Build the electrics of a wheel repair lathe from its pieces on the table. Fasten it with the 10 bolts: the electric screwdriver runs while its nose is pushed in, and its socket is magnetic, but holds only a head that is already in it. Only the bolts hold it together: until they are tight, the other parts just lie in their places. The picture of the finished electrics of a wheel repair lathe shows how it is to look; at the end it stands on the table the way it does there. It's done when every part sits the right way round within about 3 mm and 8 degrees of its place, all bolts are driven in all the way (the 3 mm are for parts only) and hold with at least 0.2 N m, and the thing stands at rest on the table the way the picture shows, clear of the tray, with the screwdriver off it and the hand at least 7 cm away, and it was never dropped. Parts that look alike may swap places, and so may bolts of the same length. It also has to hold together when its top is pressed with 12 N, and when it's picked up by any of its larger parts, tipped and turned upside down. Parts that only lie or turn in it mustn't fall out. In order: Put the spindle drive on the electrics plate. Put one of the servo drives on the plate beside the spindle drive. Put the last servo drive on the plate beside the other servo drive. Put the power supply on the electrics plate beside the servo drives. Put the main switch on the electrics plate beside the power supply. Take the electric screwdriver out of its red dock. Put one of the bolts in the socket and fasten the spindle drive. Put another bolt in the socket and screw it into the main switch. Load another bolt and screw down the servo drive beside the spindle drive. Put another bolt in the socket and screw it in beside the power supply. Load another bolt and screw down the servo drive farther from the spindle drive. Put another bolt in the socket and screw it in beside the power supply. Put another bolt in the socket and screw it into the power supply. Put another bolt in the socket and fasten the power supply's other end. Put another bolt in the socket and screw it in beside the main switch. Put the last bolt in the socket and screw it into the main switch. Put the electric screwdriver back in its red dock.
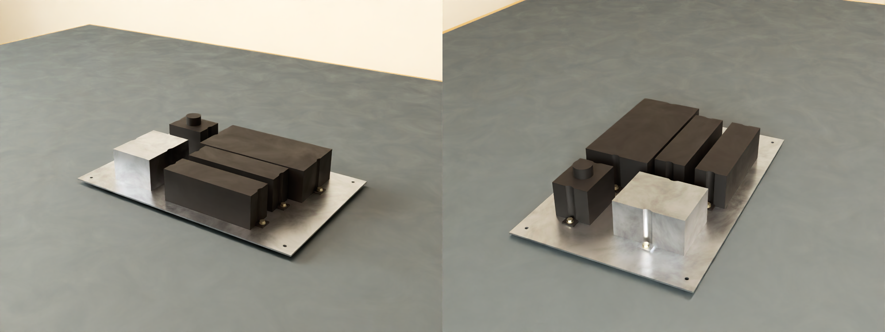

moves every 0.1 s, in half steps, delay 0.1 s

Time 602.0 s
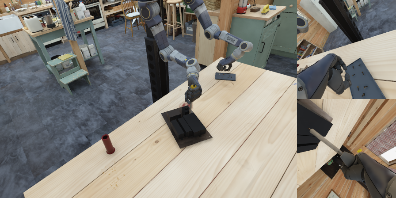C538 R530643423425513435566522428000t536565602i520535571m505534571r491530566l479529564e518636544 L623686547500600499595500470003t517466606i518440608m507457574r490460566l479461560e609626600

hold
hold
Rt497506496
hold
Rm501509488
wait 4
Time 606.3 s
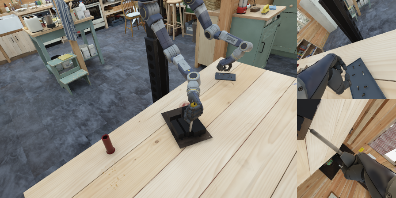C538 R524648393425513436566521427000t536565602i520535571m506534571r491530566l479529564e523624518 L622686547500600499595500470003t517466606i518440608m507457574r490460566l479461560e609627600

R499532509501500498500m499509488
R497526508r499513492
R498520506
R498516506
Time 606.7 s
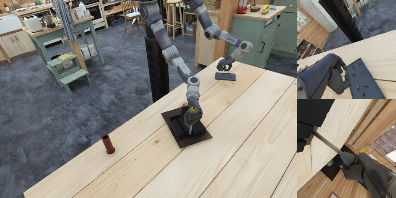C538 R524655394425513436566521427000t536565602i520535571m505534571r491530566l479529564e521625518 L622686547500600499595500470003t517466606i518440608m507457574r490460566l479461560e609627600

R496510509
R495508511
R497506508r499513491
R498506503m500509488
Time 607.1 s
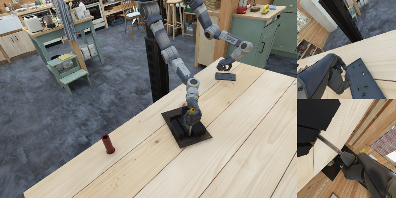C538 R524657395425513436566521427000t536565602i520536571m505534571r491530566l479529564e520626518 L622686547500600499595500470003t517466606i518440608m507457574r490460566l479461560e609627600

R498506503
R501504503
R501504498i501507482
R503504495
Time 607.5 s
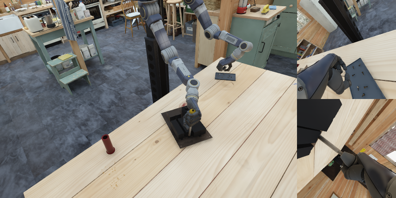C538 R524658395425513436565521427000t536565602i520535571m505534571r491530566l479529564e520625517 L622686547500600499595500470003t517466606i518440608m507457574r490460566l479461560e609626600

R503502495
R501500496
R499494497r498513491
R501492498
